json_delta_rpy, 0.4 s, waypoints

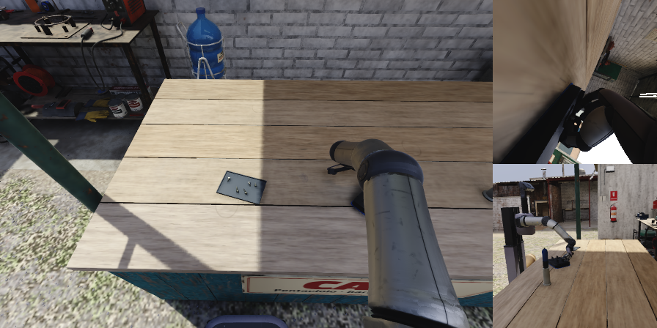R 521 -452 29, -65 -53 -55, 63 -77 0, 11, tips 14 22 91, 14 55 92, 6 37 61, -8 34 55. Base. Head 0 50. Camera 128 -2 604, 64 0 -77, 0 -100 0

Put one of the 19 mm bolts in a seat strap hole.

{"arm": {"position": {"x": 5.5, "y": 3.0, "z": 21.7}, "rotation": {"roll": 6.3, "pitch": -7.6, "yaw": -0.9}, "grip": 0.12, "thumb": {"thumb_x": 0.2, "thumb_y": 0.8, "thumb_z": 0.2}, "index": {"index_x": -0.3, "index_y": -0.2, "index_z": 0.0}, "middle": {"middle_x": 0.0, "middle_y": 0.0, "middle_z": 0.5}, "ring": {"ring_x": 0.0, "ring_y": 0.1, "ring_z": 0.2}}, "base": {"forward": 0.0, "left": 0.2, "turn_left": 0.0}}
